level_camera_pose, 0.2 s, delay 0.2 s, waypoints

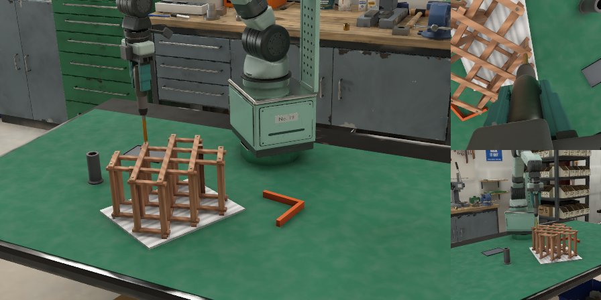R -250 547 1740, -1 100 -1, -61 0 79, 34. Camera 896, -1 40 92, 100 3 0
R437637685499600499439500579034

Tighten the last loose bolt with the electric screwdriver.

R437638685498600499439500579000
